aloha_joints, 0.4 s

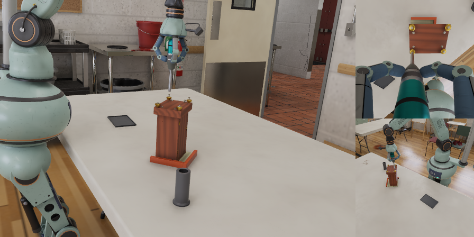R joints 35 21 99 1 59 134, 395 -284 328, -4 0 -100, -98 -18 4, 29, tips 0 -26 132, 18 7 131, -19 8 131. Torso joints 321. Base. Camera -193 -1315 494, 50 82 -29, 86 -51 6
[0.619, 0.362, 1.726, 0.014, 1.024, 2.333, 0.20, 0.000, -0.026, 0.132, 0.018, 0.007, 0.131, -0.019, 0.008, 0.131, 0.321, 0.000, 0.000, 0.000]

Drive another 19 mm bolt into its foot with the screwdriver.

[0.620, 0.370, 1.733, 0.016, 1.008, 2.331, 0.09, 0.000, -0.015, 0.126, 0.011, 0.003, 0.126, -0.007, -0.002, 0.122, 0.321, 0.000, 0.000, 0.000]
